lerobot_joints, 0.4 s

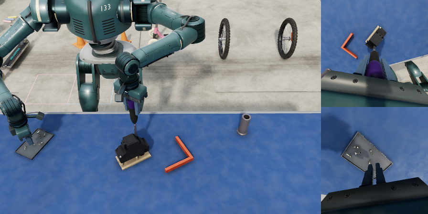R joints 53 48 -67 89 -114 84 -82, 480 -279 51, 0 0 -100, 87 50 0, 9. L joints 102 39 -98 91 -81 89 20, 500 181 266, 1 0 -100, -53 -85 -1, 35. Torso joints 409. Base. Camera 1233 290 1035, -69 -1 -72, 0 100 -1
{"right_j1.pos": 53.4, "right_j2.pos": 47.9, "right_j3.pos": -67.5, "right_j4.pos": 89.1, "right_j5.pos": -113.7, "right_j6.pos": 84.0, "right_j7.pos": -81.9, "right_grip.pos": 8, "left_j1.pos": 101.6, "left_j2.pos": 38.5, "left_j3.pos": -97.5, "left_j4.pos": 91.5, "left_j5.pos": -81.0, "left_j6.pos": 89.4, "left_j7.pos": 20.2, "left_grip.pos": 32, "t1.pos": 409.3, "forward.pos": 0.0, "left.pos": 0.0, "turn_left.pos": 0.0}

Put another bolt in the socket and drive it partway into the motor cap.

{"right_j1.pos": 53.5, "right_j2.pos": 47.8, "right_j3.pos": -67.5, "right_j4.pos": 89.0, "right_j5.pos": -113.7, "right_j6.pos": 84.0, "right_j7.pos": -82.0, "right_grip.pos": 9, "left_j1.pos": 101.0, "left_j2.pos": 38.6, "left_j3.pos": -97.8, "left_j4.pos": 91.5, "left_j5.pos": -81.5, "left_j6.pos": 88.8, "left_j7.pos": 20.1, "left_grip.pos": 0, "t1.pos": 409.0, "forward.pos": 0.0, "left.pos": 0.0, "turn_left.pos": 0.0}
